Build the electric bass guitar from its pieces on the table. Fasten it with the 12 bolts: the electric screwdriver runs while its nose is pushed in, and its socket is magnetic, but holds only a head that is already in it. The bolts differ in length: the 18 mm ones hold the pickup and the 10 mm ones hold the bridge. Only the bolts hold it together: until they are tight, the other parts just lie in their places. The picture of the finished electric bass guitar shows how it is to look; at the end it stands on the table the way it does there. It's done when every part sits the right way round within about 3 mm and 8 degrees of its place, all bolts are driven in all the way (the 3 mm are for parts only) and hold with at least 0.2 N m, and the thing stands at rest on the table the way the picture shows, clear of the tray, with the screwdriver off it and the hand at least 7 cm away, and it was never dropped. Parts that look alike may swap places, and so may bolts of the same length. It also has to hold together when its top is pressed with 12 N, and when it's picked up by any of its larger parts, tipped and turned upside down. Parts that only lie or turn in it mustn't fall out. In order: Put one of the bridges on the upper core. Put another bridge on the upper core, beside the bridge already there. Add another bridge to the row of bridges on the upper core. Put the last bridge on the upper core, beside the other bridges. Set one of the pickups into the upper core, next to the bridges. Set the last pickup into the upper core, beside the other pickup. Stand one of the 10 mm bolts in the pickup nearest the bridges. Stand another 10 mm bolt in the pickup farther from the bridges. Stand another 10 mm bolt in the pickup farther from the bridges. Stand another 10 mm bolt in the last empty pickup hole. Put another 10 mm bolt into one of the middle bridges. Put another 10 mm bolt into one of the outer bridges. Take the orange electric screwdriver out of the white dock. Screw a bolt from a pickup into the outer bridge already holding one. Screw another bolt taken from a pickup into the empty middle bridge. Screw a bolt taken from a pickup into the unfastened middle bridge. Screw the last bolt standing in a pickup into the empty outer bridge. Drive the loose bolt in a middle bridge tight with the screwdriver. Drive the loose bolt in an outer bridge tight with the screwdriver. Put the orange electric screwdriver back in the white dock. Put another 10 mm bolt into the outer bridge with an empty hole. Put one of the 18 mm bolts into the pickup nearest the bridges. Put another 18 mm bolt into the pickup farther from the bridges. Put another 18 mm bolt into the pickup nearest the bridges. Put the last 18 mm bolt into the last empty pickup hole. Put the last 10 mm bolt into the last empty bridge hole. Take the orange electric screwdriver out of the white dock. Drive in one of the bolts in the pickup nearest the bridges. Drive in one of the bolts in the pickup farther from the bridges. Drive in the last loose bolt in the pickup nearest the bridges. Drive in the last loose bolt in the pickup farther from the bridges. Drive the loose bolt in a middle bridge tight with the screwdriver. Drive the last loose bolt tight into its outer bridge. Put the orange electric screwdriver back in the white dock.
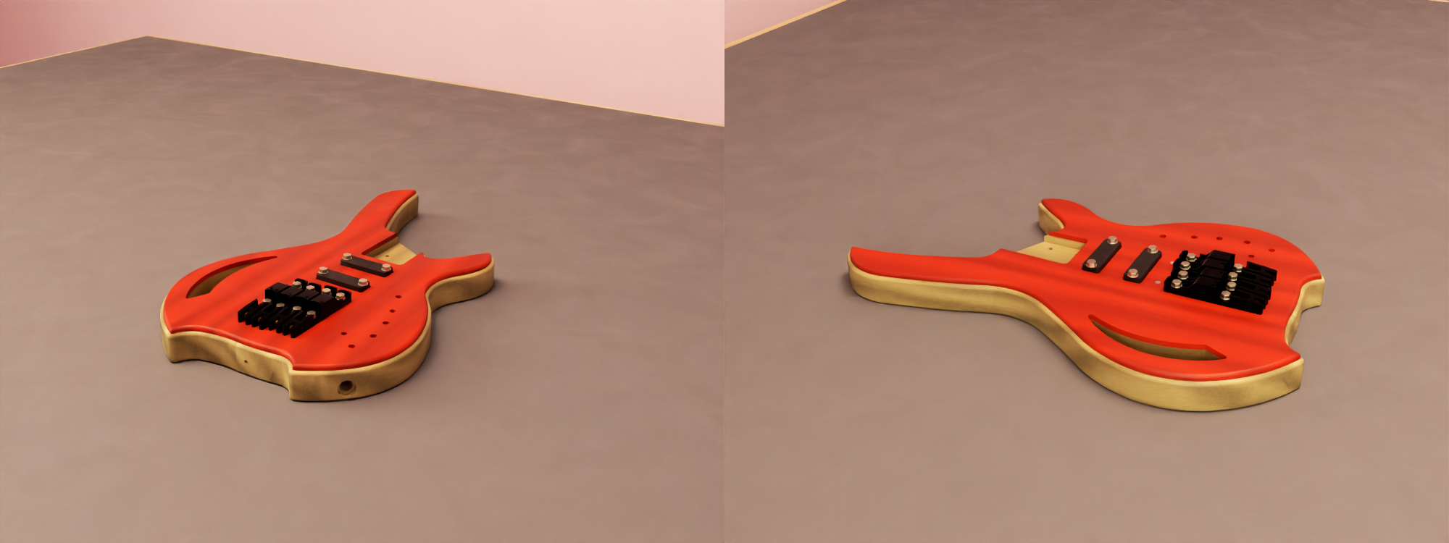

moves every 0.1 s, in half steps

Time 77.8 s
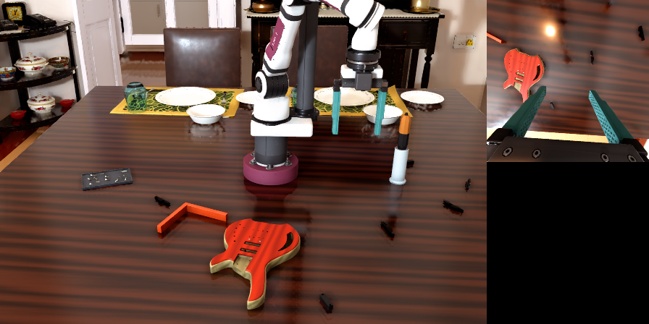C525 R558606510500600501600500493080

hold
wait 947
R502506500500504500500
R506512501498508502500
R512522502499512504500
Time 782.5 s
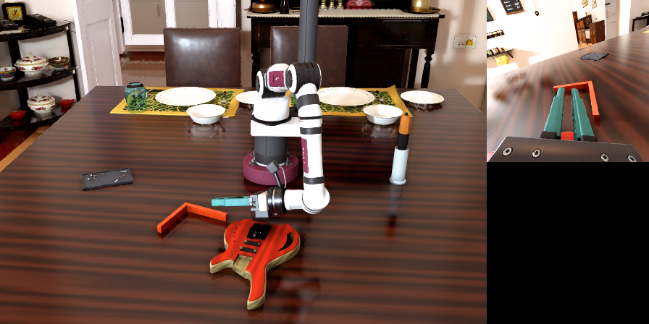C525 R475658528407518531536536586012

R459500536478532501500
R459500538478530503500
R459500538478530503500
R459502536478530501500
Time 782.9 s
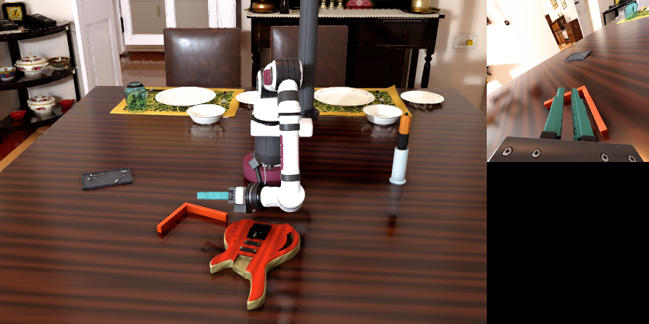C525 R466658536416523548553549569012

R458502534478532501500
R458502534480532503500
R459502536480530503500
R461502536478530503500
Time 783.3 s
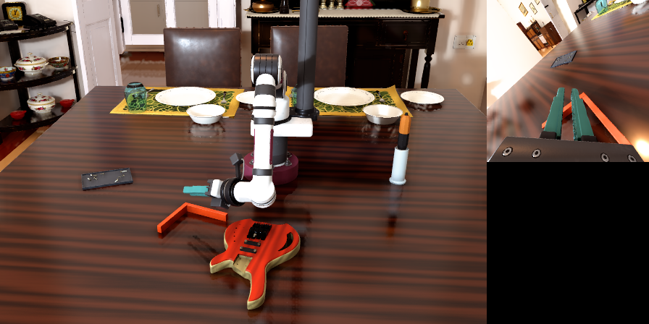C525 R457659544428531562566559547012

R461502536478530503500
R461502536478530503500
R461504536478530503500
R463504536479530505500
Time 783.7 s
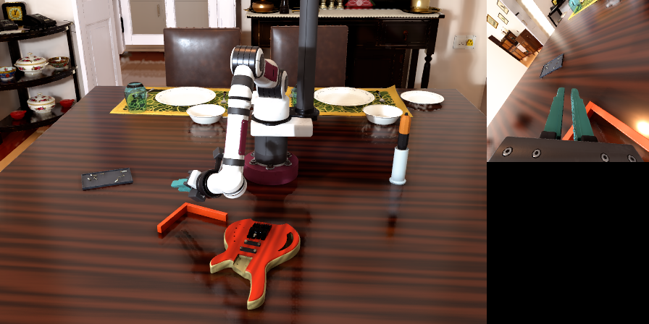C525 R450660551441539570572566524012

R462504534479530505500
R462504534479530505500
R462502534478530503500
R464502533479530505500
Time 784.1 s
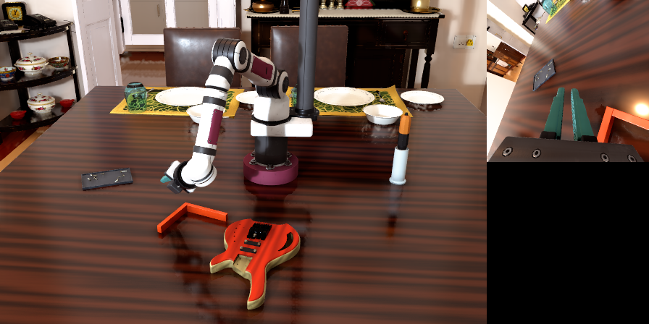C525 R441661559458551575572570493012

R462504532480530505500
R462504532480530505500
R462504532479530505500
R462502532477530505500
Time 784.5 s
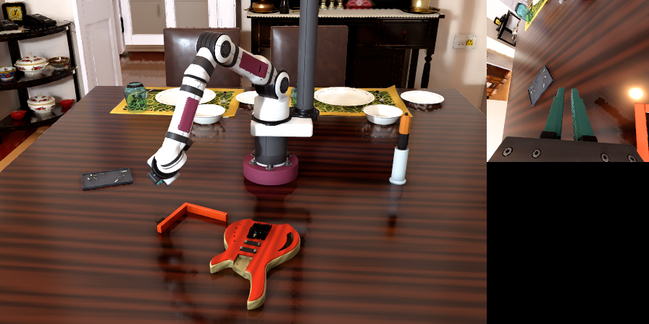C525 R433661566473561575565569467012

R462502532479530505500
R462502534479528505500
R460504534479528505500
R460504532479528505500
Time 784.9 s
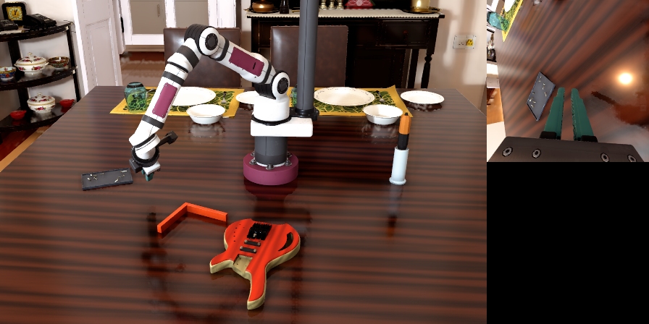C525 R425662573487572568553564443012

R460502532477530507500
R462502532477530507500
R462502530479528507500
R460504530479528507500
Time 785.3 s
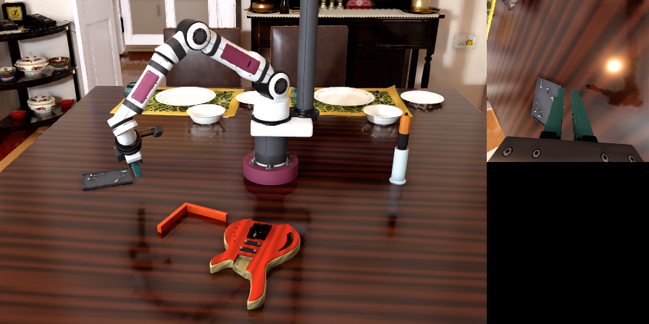C525 R417663579497582557535555424012

R460504530477530507500
R460504530477530507500
R460504530477528509500
R460506530479528509500
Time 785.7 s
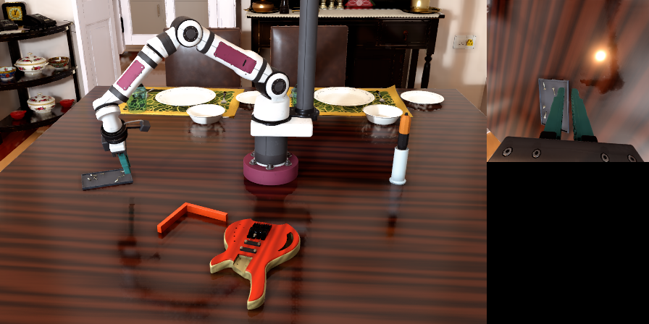C525 R408664586504590543515542410012

R460506530479528507500
R460508528477528507500
R460510528477530509500
R460510530479530509500
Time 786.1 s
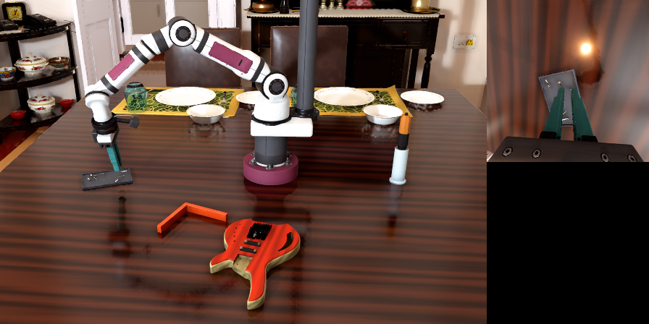C525 R400665592506596526493527404012

R460510530479530507500
R462512530479528507500
R464514527481526509500
R469514525483522508500
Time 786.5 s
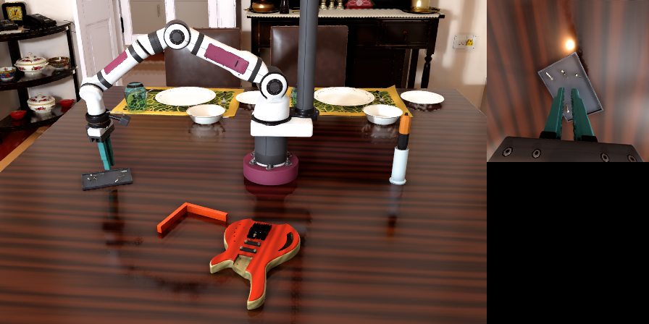C525 R393667597506599512474513404012

R473516522485520506500
R476518518489516506500
R482520515491512505500
R487518510495508505500
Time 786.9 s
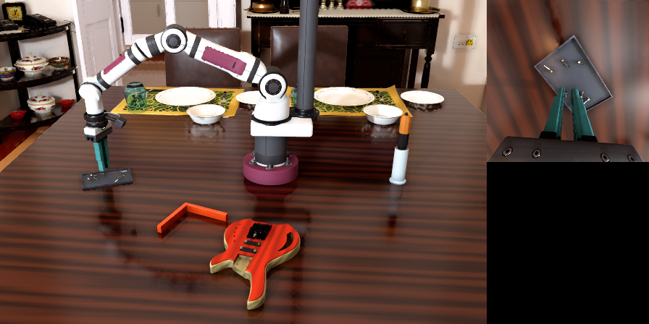C525 R387671601503600502461503408012

R493516507496504503500
R496510503
hold
hold
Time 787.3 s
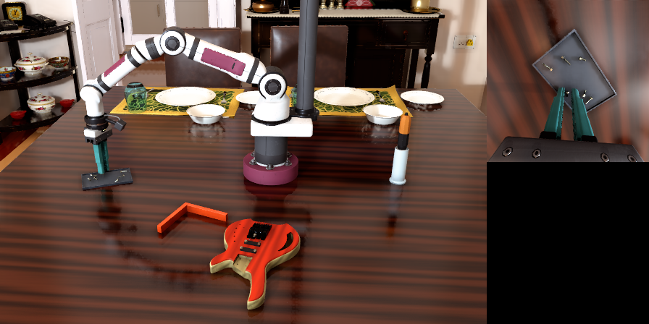C525 R386674603501600499458500409012

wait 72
R502502500
R502504500
R502508500500498500500
R500512500
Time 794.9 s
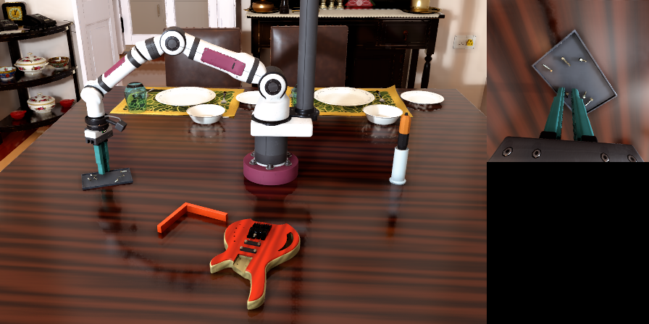C525 R386675603501600499459500409012

R500514500
R500512500
R500508500500500500496
R500504500
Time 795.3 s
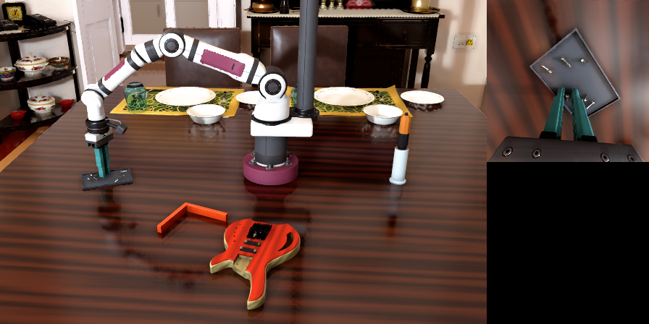C525 R386677603501600499459500409012

hold
R500504500500500500497
hold
R500504498500500500497
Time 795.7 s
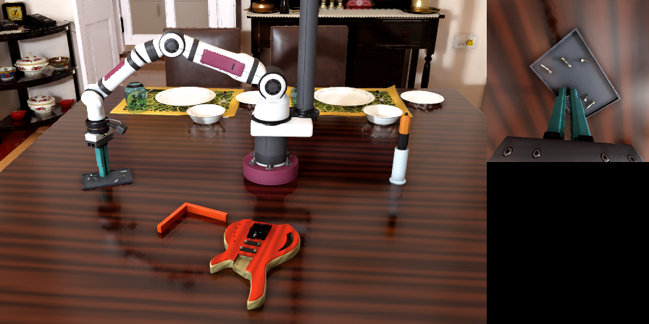C525 R386677603501600500459500409007

hold
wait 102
R500502500
R500494500
R502484498
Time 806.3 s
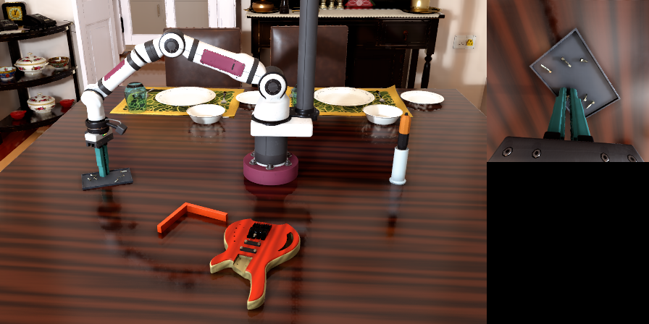C525 R386677603501600500459500409006

R512468488497500496500
R525458478495502493500
R545458461490506489500
R565462446488508484500
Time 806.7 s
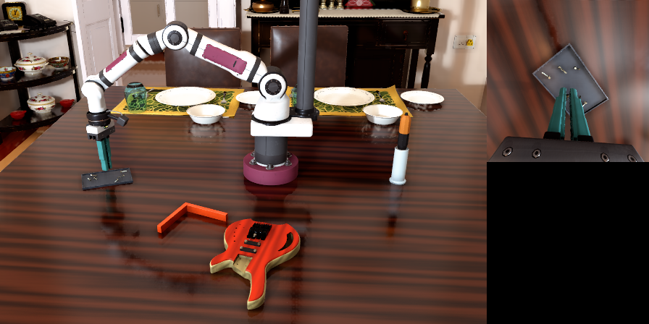C525 R390670600504600497458499409006

R580470438485508478500
R587478433482506476500
R591486427480508475500
R591490427480508473500
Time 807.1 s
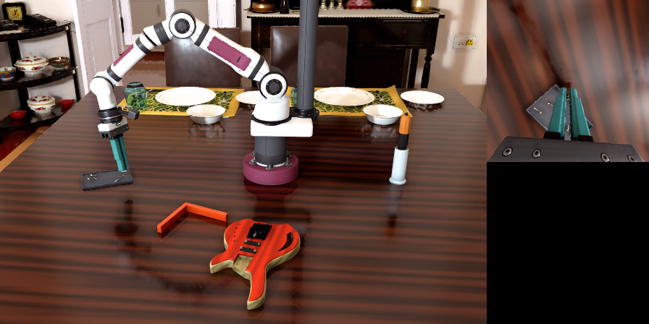C525 R409664584519597484452495413006

R593494426480508473500
R593496428480508473500
R593496426480508473500
R591494427480508475500
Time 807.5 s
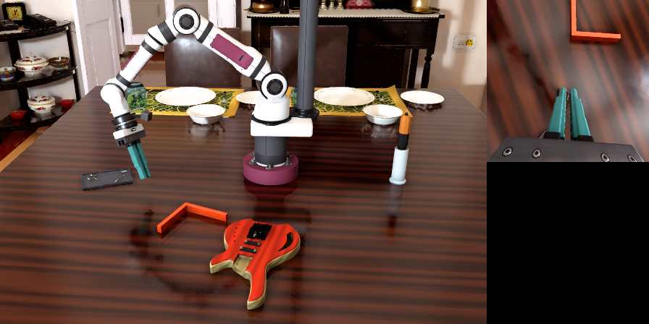C525 R425664571533590472446493416006

R591494427482508474500
R591494427482508472500
R589494427482508472500
R590494425482508472500
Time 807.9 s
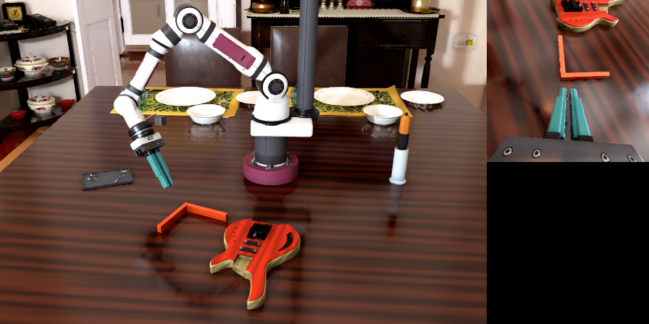C525 R447663553547577458440493421006

R591494427482508474500
R591494427482510474500
R589494429482510474500
R587494431482510474500
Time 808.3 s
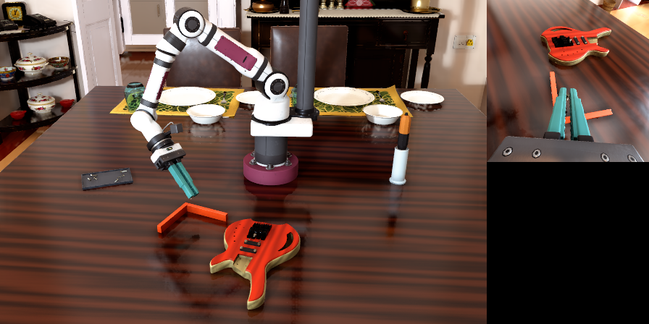C525 R465662538556563446434496425006

R587494431482510474500
R587492429482510474500
R585494431484510474500
R585496431484510476500
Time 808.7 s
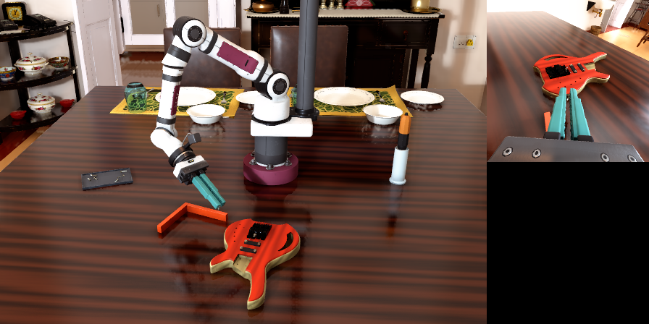C525 R483660523562545436428500430006

R581498434485508478500
R576500439487508478500
R567504446489508481500
R558508455492508485500
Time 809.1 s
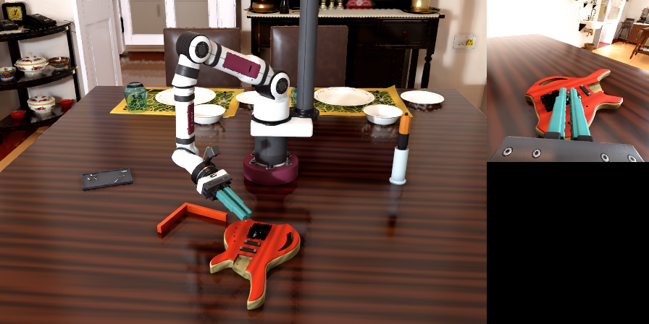C525 R499660510564530429425505434006

R548510465492506487500
R537512475495506491500
R524514482497504494500
R513514490497502496500
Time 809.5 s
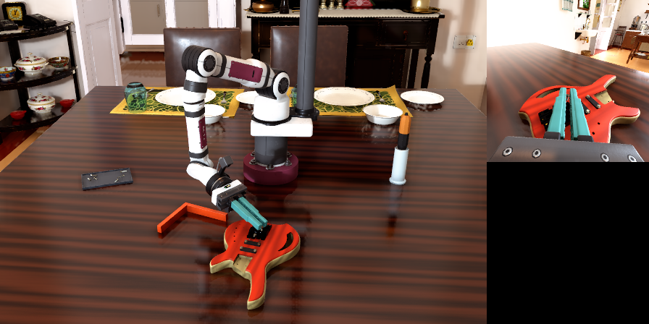C525 R507663504563523426423507437006

hold
R502502500
hold
hold
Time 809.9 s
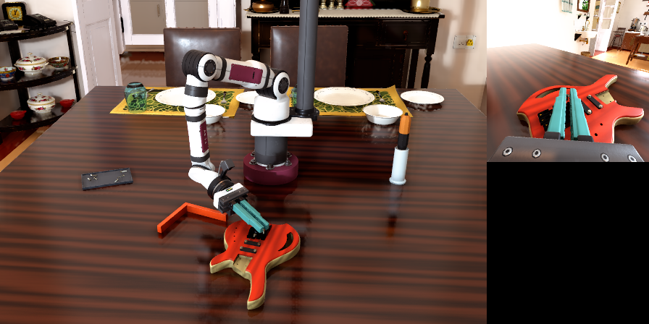C525 R508664504563522426423507437006

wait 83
R498504500502500500500
R498510502504500499500
R498512502504500499500
R500510500
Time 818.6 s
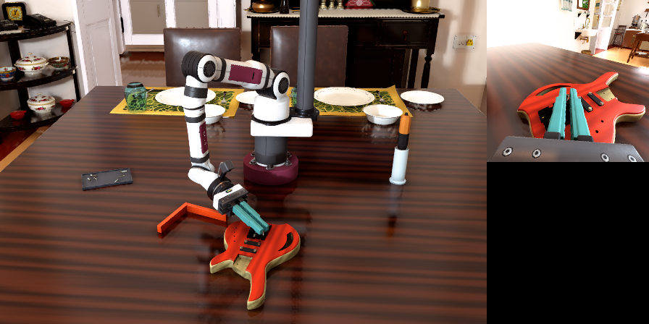C525 R508665504563523426423509437006

R500508500
R500506500
R500506500
R500506500
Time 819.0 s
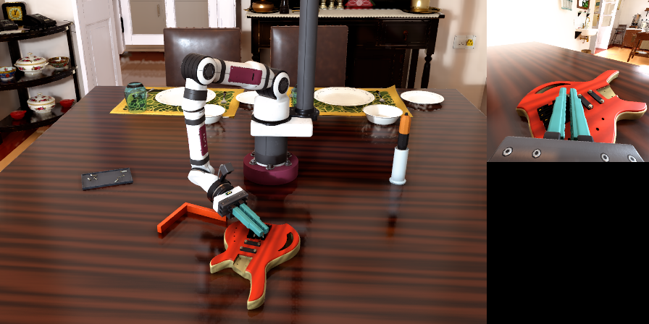C525 R508667504563524426423509437006

hold
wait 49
R500500500500500500504
hold
hold
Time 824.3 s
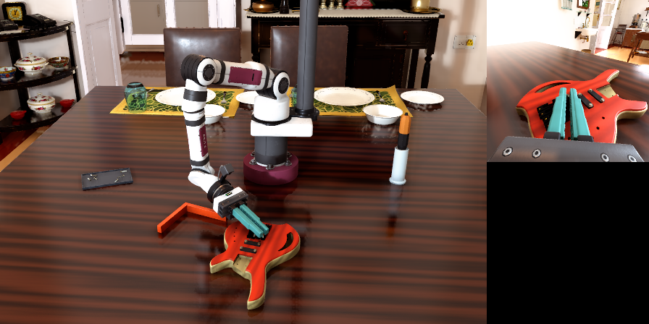C525 R508667504563524426423509437006

hold
hold
hold
hold
